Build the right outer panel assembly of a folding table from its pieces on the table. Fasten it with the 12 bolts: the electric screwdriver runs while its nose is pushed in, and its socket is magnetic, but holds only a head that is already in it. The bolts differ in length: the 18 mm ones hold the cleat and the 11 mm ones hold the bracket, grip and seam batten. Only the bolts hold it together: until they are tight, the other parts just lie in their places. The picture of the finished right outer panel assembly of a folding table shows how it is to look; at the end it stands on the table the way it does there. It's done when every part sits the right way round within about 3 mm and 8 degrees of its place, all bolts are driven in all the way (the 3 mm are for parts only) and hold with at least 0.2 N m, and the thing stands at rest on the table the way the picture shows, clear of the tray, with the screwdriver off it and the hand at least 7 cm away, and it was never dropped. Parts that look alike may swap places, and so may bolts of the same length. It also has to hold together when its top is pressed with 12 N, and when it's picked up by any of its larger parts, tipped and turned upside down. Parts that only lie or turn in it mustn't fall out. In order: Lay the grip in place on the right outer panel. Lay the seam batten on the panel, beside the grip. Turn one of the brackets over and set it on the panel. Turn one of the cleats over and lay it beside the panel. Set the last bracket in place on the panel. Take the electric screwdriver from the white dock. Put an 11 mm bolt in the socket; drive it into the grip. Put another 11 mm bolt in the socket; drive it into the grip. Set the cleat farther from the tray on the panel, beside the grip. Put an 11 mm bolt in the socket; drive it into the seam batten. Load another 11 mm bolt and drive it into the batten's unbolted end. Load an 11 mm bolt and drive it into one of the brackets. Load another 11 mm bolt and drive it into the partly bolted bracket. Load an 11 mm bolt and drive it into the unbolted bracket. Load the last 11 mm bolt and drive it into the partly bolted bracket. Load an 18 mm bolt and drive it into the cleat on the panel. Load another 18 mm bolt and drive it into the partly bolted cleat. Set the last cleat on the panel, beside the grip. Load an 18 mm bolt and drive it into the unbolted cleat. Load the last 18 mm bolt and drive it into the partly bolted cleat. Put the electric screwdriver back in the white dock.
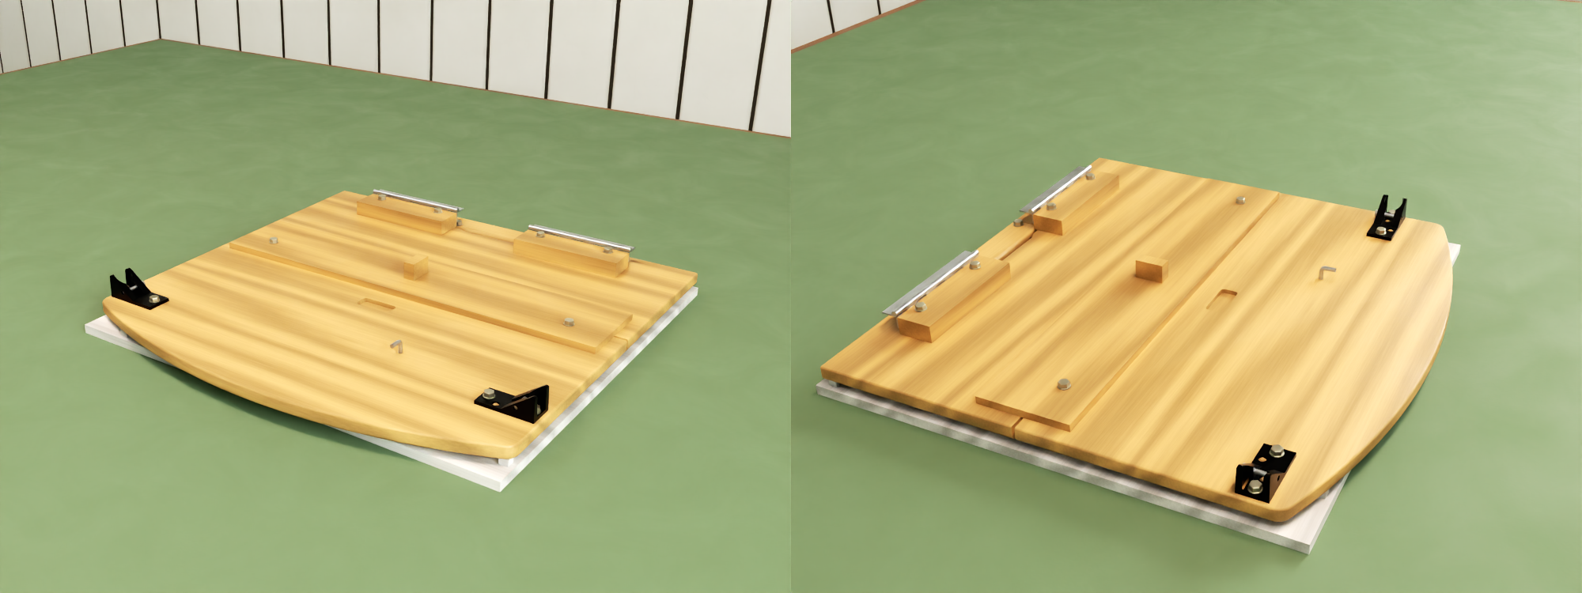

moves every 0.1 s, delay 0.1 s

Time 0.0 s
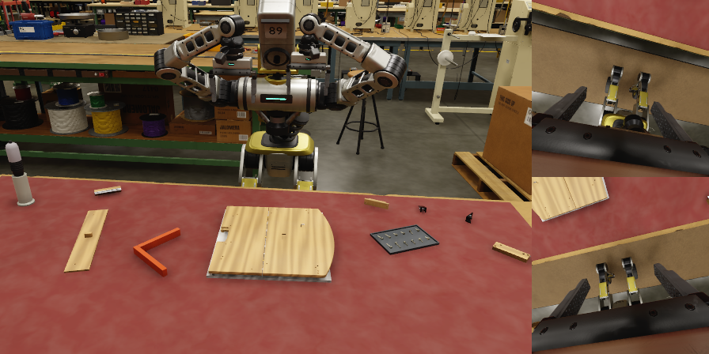C525 R475585574500600500401500511110e420563608 L533586602500600500401500511110e596565591

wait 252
L500500500500500500460
L501501499500499500460
L503503496500498500460e508498505
L509510488500494500460e518498511
L515516480500489500460e526500516
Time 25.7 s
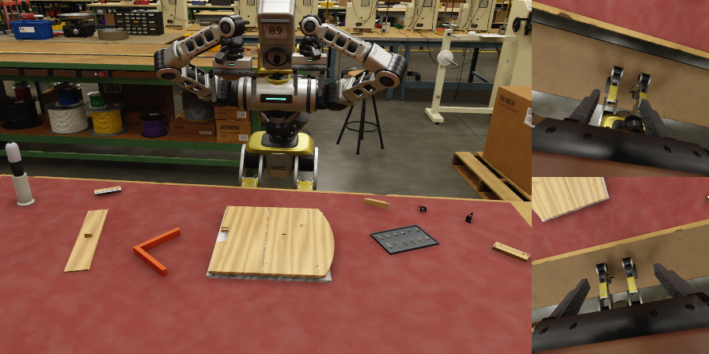C525 R475585574500600500401500511110e420563608 L534587600500600500400500508053e598564592

L521523473500485500486e530502519
L524527469500483500500e530505520
L525528469500483500500
L525527469499483500500
L525527468499482500500
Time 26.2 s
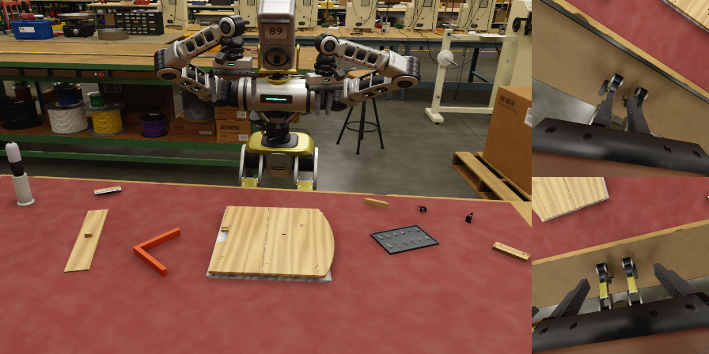C525 R475585574500600500401500511110e420563607 L546600585500600501402500480024e612567601

L526528467500481500500e517517506
L526529465500481500500
L526529464499482500500
L526530464499482500500
L526530464500481500500
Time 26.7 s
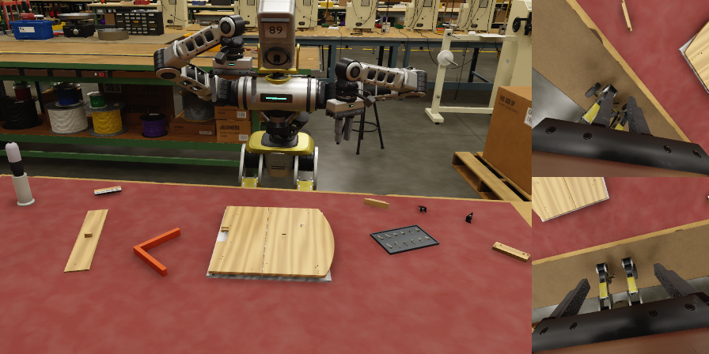C525 R475585574500600500401500511110e420562607 L561616567500600500415500447024e620577603

L526530465500481500500
L526530465499482499500
L525528466499482499500
L525528468499483500500
L523529469499484500500
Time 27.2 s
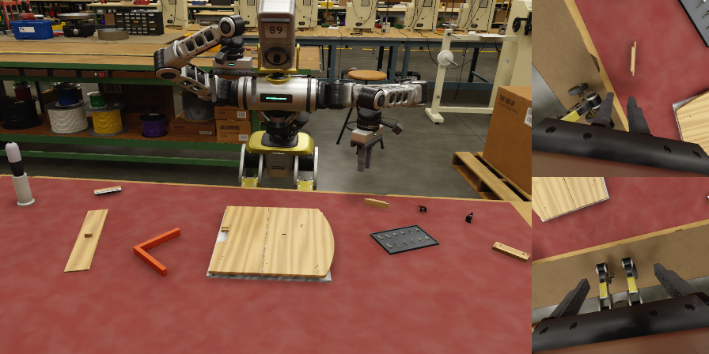C525 R475585574500600500401500511110e420562607 L575632549500600501438501422024e622585603

L521529472499486500500
L513527480499490500500
L506522489499494500500
L501513495
L499506498500500500500
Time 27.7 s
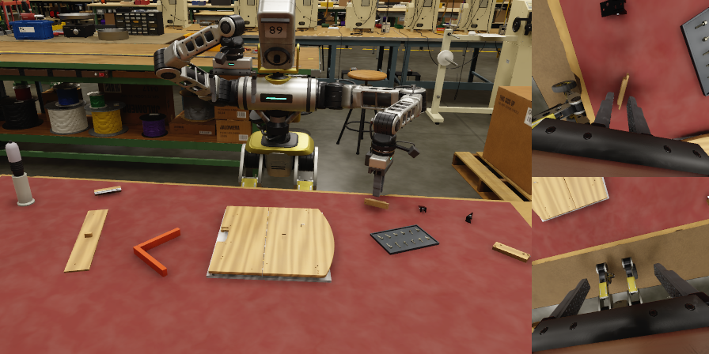C525 R475585574500600500401500511110e420562607 L583646538500600500454500411024e621590600

hold
hold
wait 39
L500501500
L500502500
L500506500
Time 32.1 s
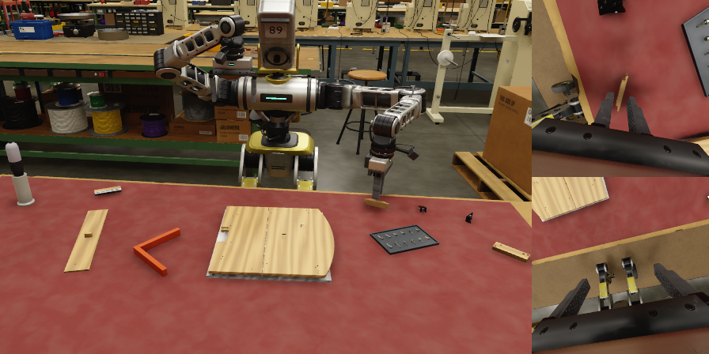C525 R475585574500600500401500511110e420562607 L583647538500600500454500411024e621591599

L500512499
L500516499
L500515499
L500512500
L500508500
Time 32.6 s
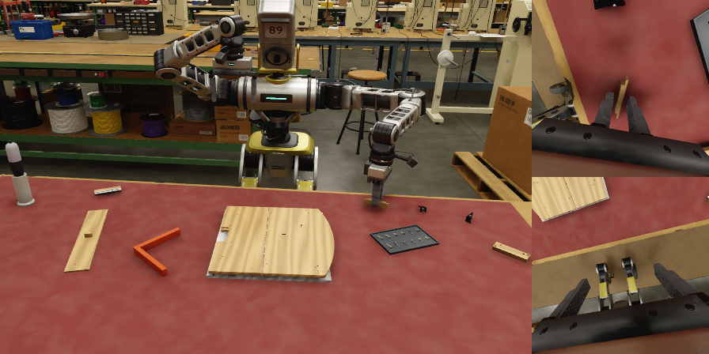C525 R475585574500600500401500511110e420562607 L583653538500600500454500411024e620593599

hold
L500501500
L500500500500499500497
L500500500500499500508
L500500500500500500500
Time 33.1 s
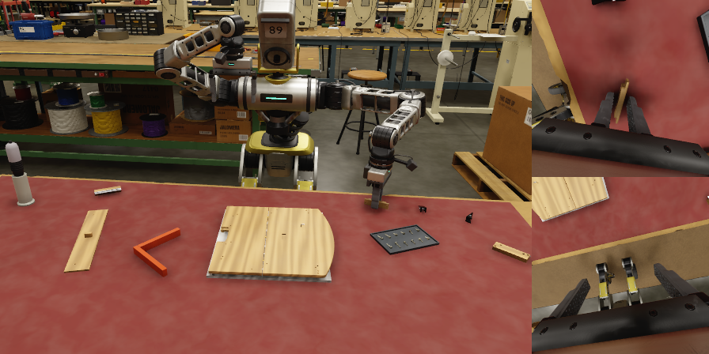C525 R475585574500600500401500511110e420562607 L583655538500600500454500411024e620594599

L500500500500500500497
hold
hold
L500500500500500500497
hold
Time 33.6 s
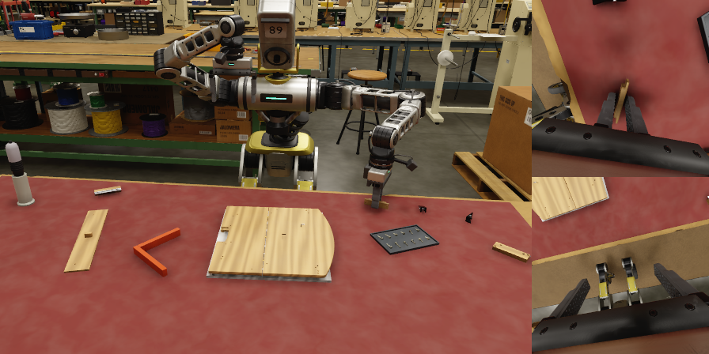C525 R475585574500600500401500511110e420562607 L583655538500600500455500411019e620594599

L500500500500500500497
hold
L500500500500500500497
hold
L500500500500500500497
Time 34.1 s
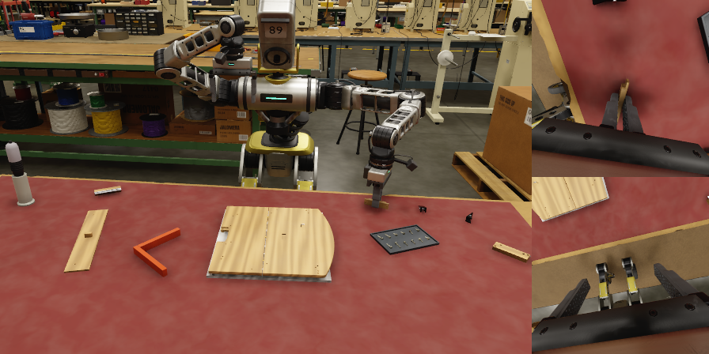C525 R475585574500600500401500511110e420562607 L583655538500600500455500411010e620594599

hold
hold
hold
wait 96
R500500500500500500479
R501501499500501500500 L500499500
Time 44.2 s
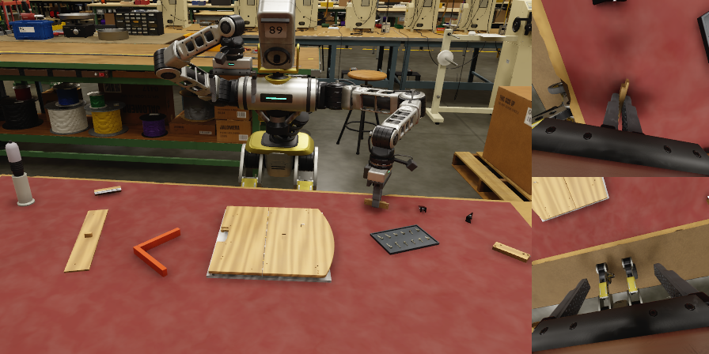C525 R475585574500600500401500511110e420562607 L583655538500600500455500411007e620594599

R502502498500505498500e499496504 L500496500
R505507494500516495500e497491510 L500487500
R508511488501528491500e495492511 L499478500
R511514483502537487500 L496470501500502501500
R513516480504543485500 L490467502500504503500e498487501
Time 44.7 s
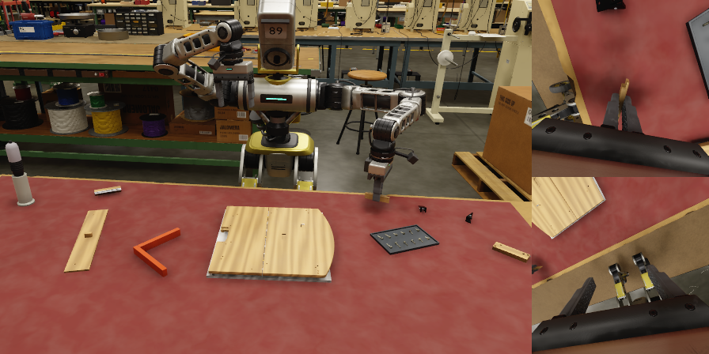C525 R478589571509600500409509540089e419560610 L583648538500600500454500411007e620593599

R514518480507546484500e491510499 L475471506500510509500
R513517480510547483500 L460478509500516515500
R514516481513545482500 L449485511499521518500
R513516481514542483500 L445491512498522519500
R511512483513536486500 L442491513497523521500
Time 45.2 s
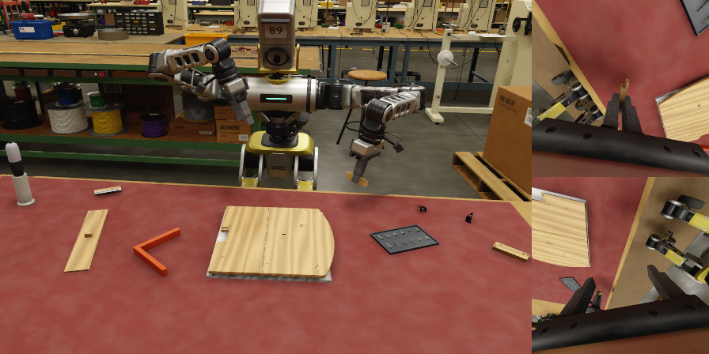C525 R485598560538592497474513596089e414565610 L564636542477597502434486426007e619589599

R509510487512528488500 L441489514495523523500
R506506492507517492500 L443489513492522523500
R502503497503507497500 L444490511491520522500
L443490511489519523500
L442489510487519523500e490514490
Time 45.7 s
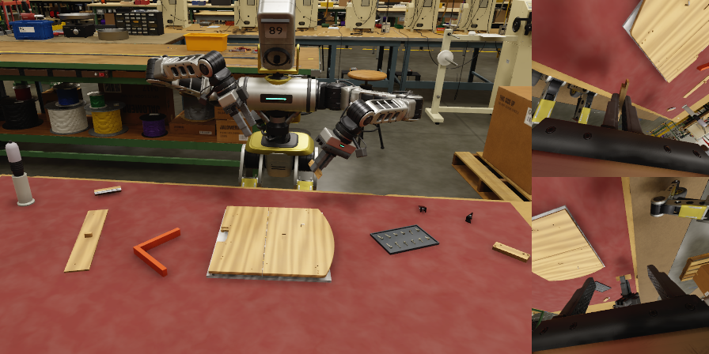C525 R489601555550587495511500599089e412569609 L533630548442581506424449461007e616594595

R500500500500500500500 L444489510486518523500
R501502499 L446489511486516522500
R505509498 L452491510487512520500
R509515498 L460491509488509517500e487515492
R512522498 L475494505492506511500
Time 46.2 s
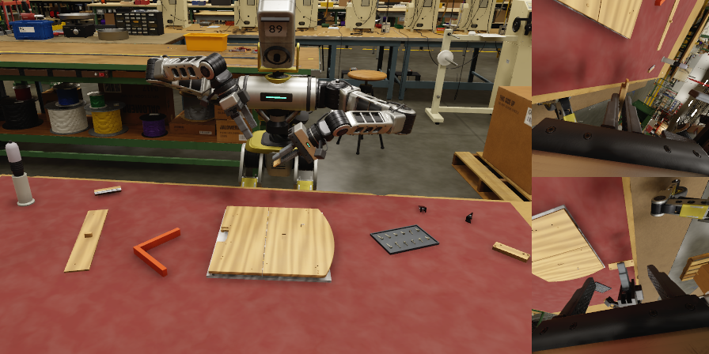C525 R490604555550587495511500599089e412569608 L504625553417556509444417499007e609604589

R514526498 L488497502497503505500
R514525499
R513522499
R508514499
R504506500
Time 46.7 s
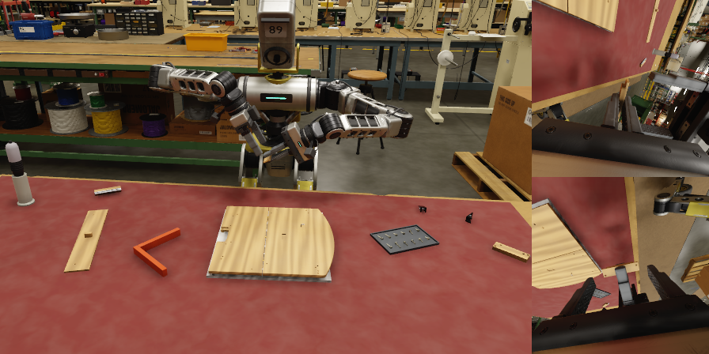C525 R497616554550587495511500599089e415574604 L499623554414550510450413505007e607606587

R501501500
hold
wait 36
R501501500
R502503500
R504506499
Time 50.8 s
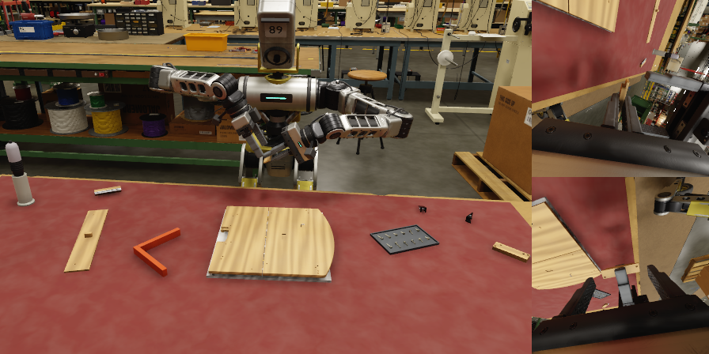C525 R498617554550587495511500599089e415574604 L499623554414550510450413505007e607606588

R505508498
R505510498
R504510500
R503507500
R502504500
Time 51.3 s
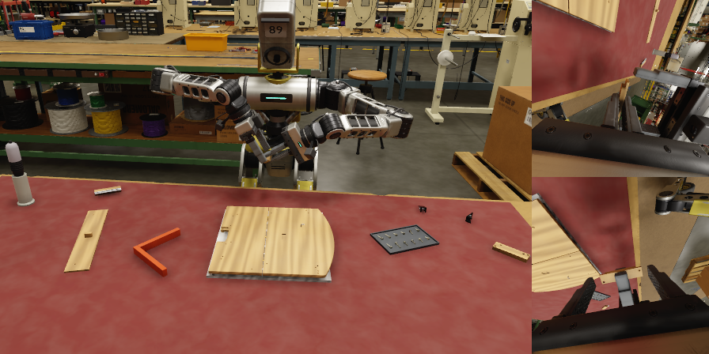C525 R500621554550587495510500599089e417576602 L499623554414550510450413505007e607606588

hold
hold
R500500500500501500497
R500500500500501500496
R500500499500500500500
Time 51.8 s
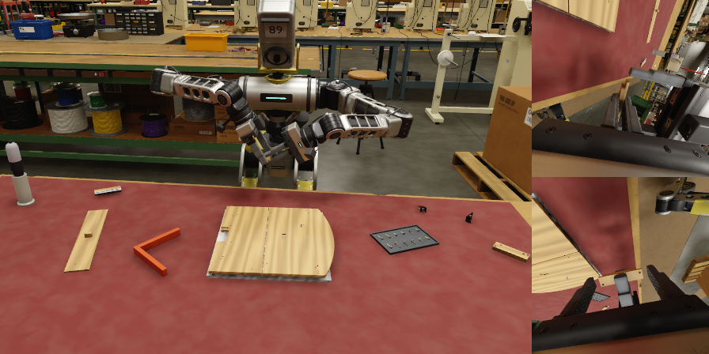C525 R500622554550587495511500599086e417576602 L499623554414550510450413505007e607606588

R500500500500500500497
hold
R500499500500500500497
hold
R500500500500500500497
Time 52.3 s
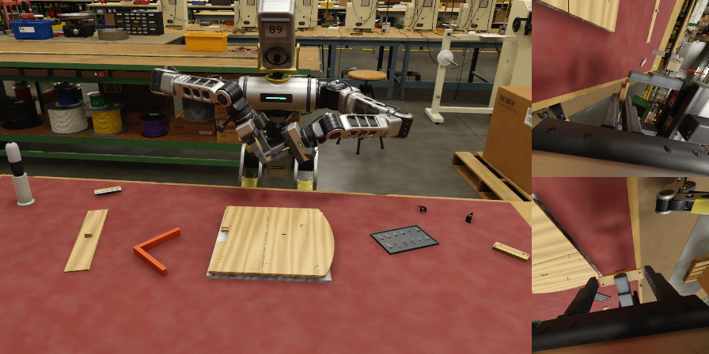C525 R500622554550587495511500599079e417576602 L499623554414550510450413505007e607606588

hold
R500500500500500500497
hold
R500500500500500500497
hold
hold
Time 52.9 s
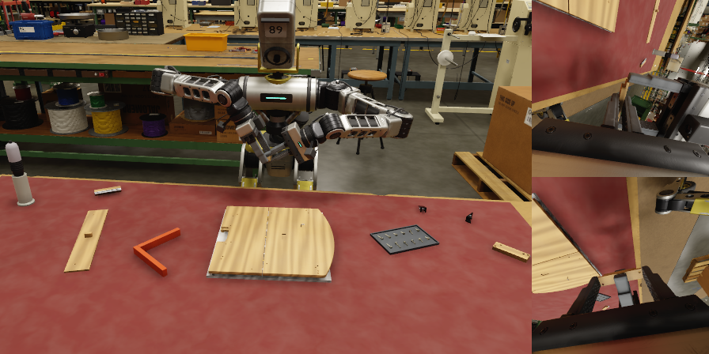C525 R500622554550587495511500599072e417576602 L499623554414550510450413505007e607606588

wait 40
R500500500500500500490 L500500500500500500514
R500500500500500500490
R500500500500500500490
hold
hold
hold
hold
hold
L502499500
L506496499
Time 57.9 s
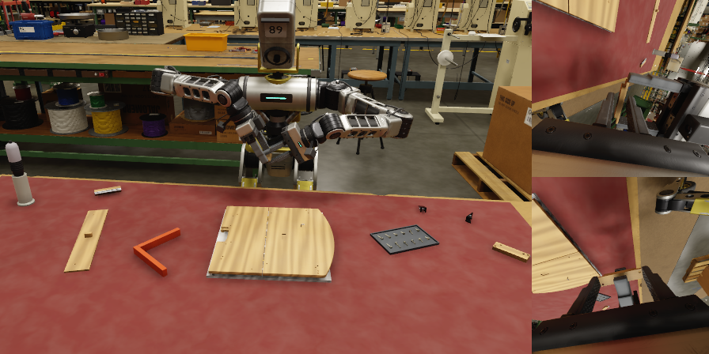C525 R500622554550587495511500599072e417576602 L499623554414550510450413505021e607606588

L512492499
L520488498
L523486497
L520488497
R499500500 L515491498499500499500
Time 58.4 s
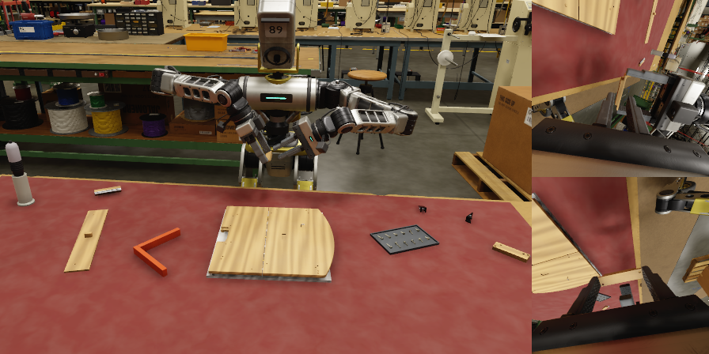C525 R501622554550587495511500599072e417576602 L508618553414550510450413505021e611605591

R498498501500500501500 L510494499499500498500
R491494505501501503500 L511493502496500493500
R480488510502502506500 L519489506492499485500
R468482516503503510500 L530482510489500476500
R459477521504505513500e488478523 L539477513486500469500e504457508
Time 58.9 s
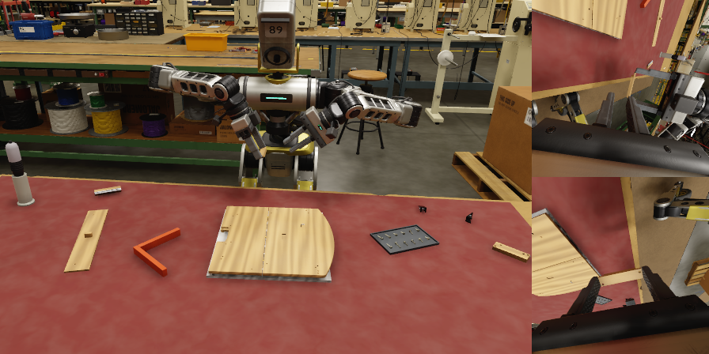C525 R494619556544590495513499599072e415574604 L517613554423564504437423512021e615599593

R454473524504506515500 L546474514484501464500
R453470525504506516500 L551471515485502462500
R453469523504506516500 L548471514487502463500
R453470523504506516500 L541474512490502468500
R456473522504505515500e493484522 L529480509493501476500e492474505
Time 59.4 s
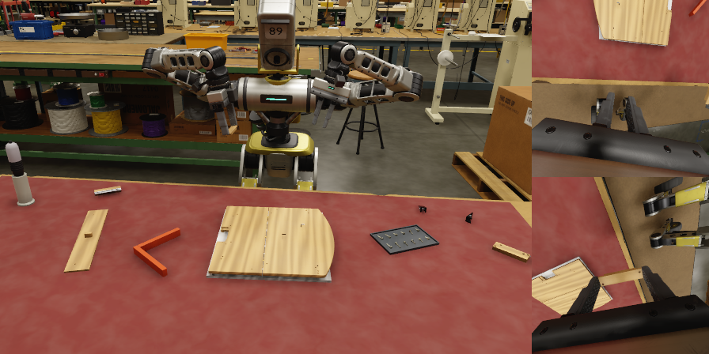C525 R470604568518598498525498597072e408563617 L541598562477596484405481526021e614578597

R463477519503505513500 L517489504497501486500
R473483514502504509500 L507496502499501494500e498490503
R485491508501502506500 L502499500
R494496505
hold
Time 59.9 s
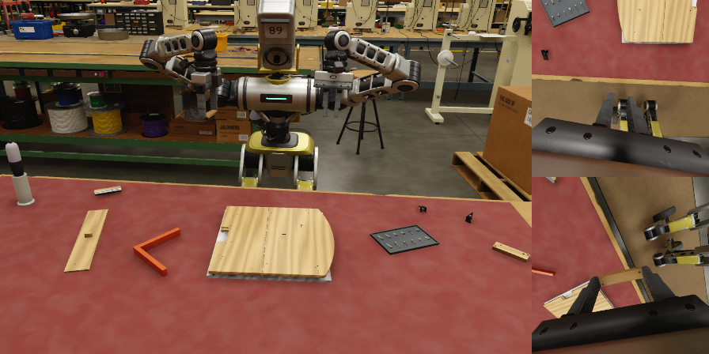C525 R455595576500600500531500595072e405558625 L548594564494598480404500528021e612570599

hold
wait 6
B500500501
R501500499 L502500501 B500500506
R504500497500499500500 L506500502500498500500 B501500515
R509500494500497500500 L511500504500497500500 B502500526
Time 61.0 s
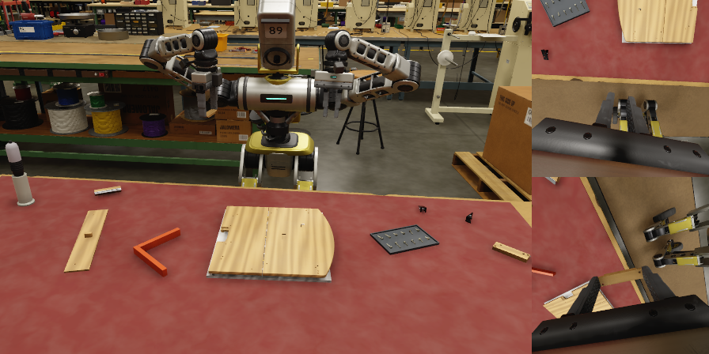C525 R455594576500600500531500595072e406558625 L549594564494598480404500527021e613570600

R514500492500496500500 L515500505500496500500 B502500537
R516500492500496500500 L516500507500496500500 B502500546
R516500493500495500500 L515500508500496500500 B503500554
R514500494500495500500 L514500507500496500500 B504500561
R513500495500496500500 L512500507500496500500 B504500568
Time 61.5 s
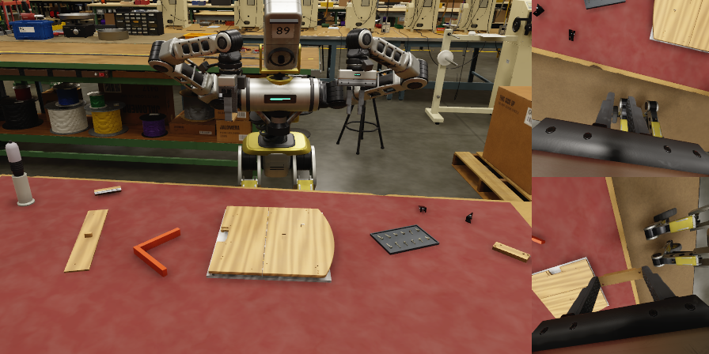C525 R476594565500600500509500600072e419557604 L570594574498598479400500506021e626572619

R512500497499497500500 L510500508500496500500 B504501573
R511500498499498500500 L508500507500497500500 B504501577
R508500499500498500500 L507500506501498500500 B504500579
R505500500 L504500504 B504500580
R503500500 L501499502500499499500 B504500579
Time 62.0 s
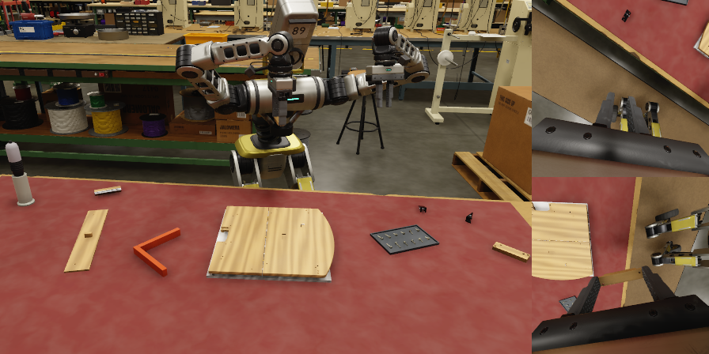C525 R513594556500600500476500597072e446556577 L598594596505598480404499473021e637574655

L501500501 B504500578
R498500500 L499500499500500500500 B504500574
R496500499 L498500497500501500500 B504501570
R494500498500501499500 L497500494500502500500 B504501564
R492500498500502500500 L497500492500502500500 B503500556
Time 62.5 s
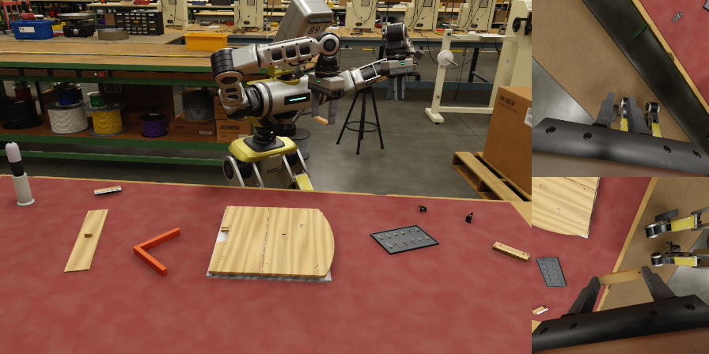C525 R544594559500600500449500586072e474556560 L615594621511598482416500446021e636574688

R489499497500503500500 L496500489500503500500 B502500548
R486500495500504500500 L495500487500504500500 B502500539
R486500495500504500500e486500500 L495500487500504500500 B502500530
R485500494500504500500 L495500485500504500500e499494488 B501500519
R484500494500505500500 L494500484500504500500 B500500509
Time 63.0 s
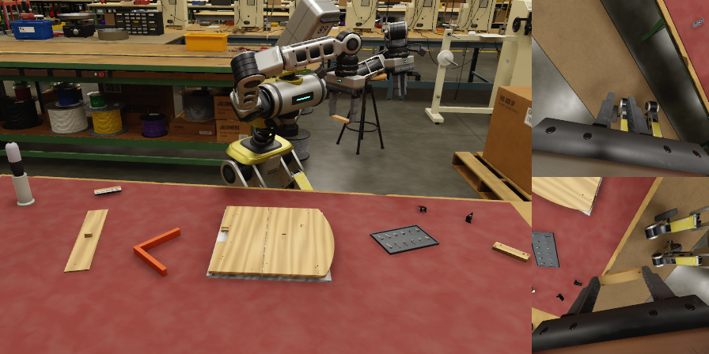C525 R557594562500600500440500580072e487557553 L620594632513598484422500437021e631573702

R483500494500505500500 L494500482500505500500 B503500497
R482500493500505500500 L494500481500505500500 B511500484
R481501492500505501500 L493500480500505500500 B520499471
R480501493501506501500 L492500479500506500500 B528499459
R480500495501506500500 L492500480500506500500 B535498448
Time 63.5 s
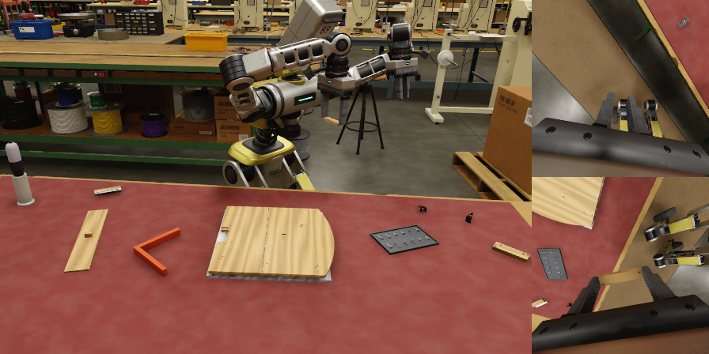C525 R547594555500600500450500587072e478558550 L619594616511598482415500447021e635570688

R481500497500505500500 L492501482500505500500 B542498439
R484501498500504500500 L492501485500505500500 B547497432
R487500499500504500500 L493500488500504500500 B550497427
R489500500500503500500 L493500491500503500500 B551497424
R492500500500502501500 L494500494 B551496424
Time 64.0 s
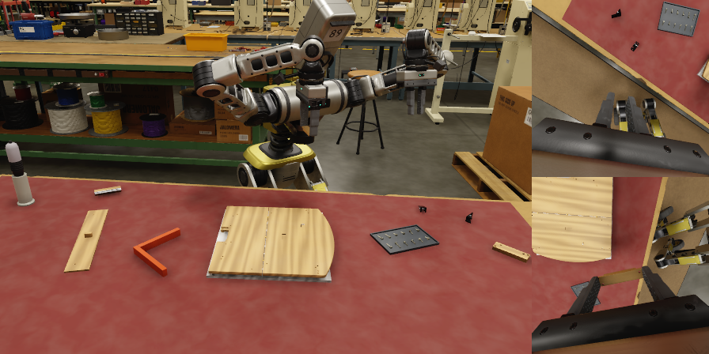C525 R527594532500600500480500598072e459561545 L614594568505598480403500477021e649569633

Le498496500 B550496426
R500500500500500500500 L500500501 B547497430
R504499500500499500500 L503499503 B543498437
R507499499500498500500 L506500505500498500500 B537498445
R510500496500497500500 L509500507500497500500 B530498455
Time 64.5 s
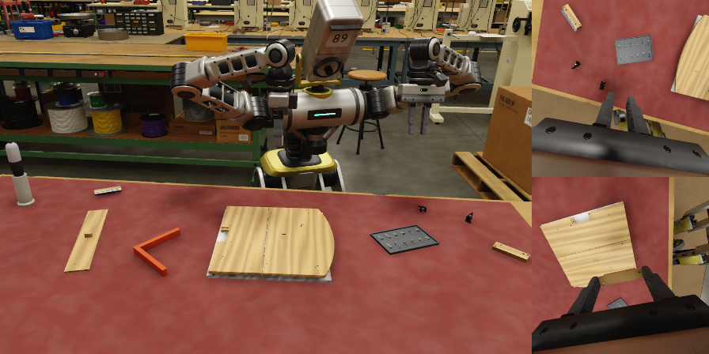C525 R506594513500600500509500600072e445562544 L600594523499598480400500505021e652568577

R513500495500496500500e511494496 L512500509499496500500 B522499467
R516499494499495500500 L515499510499495500500 B513500480
R519499493499494500500 L518499511500494500500
R519500494500495500500 L518499511500495500500
R515500495500496500500 L514500509500496500500
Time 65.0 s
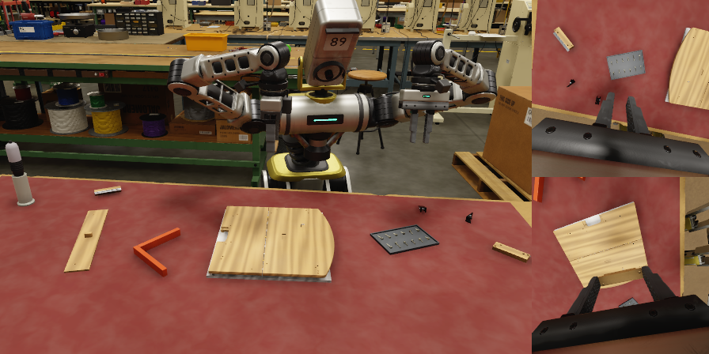C525 R505594504500600500511500599072e446559541 L598594511498598479400500508021e654569560

R509500497 L508500505
R503500498500499499500
hold
hold
L501500500500499500500
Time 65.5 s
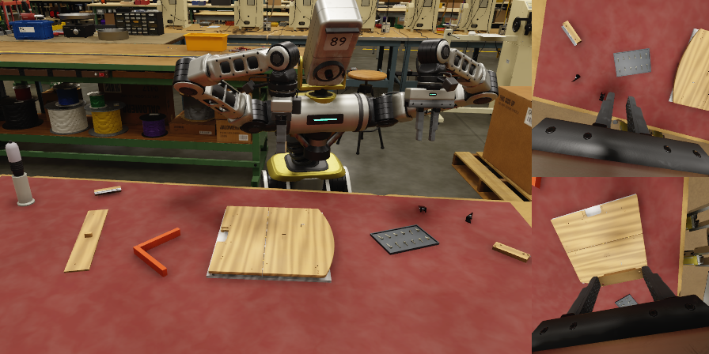C525 R509594503500600500507500600072e449558538 L602594514499598479400500504021e656571563

hold
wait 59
R499501500
R497504499
R491511497
R483519494
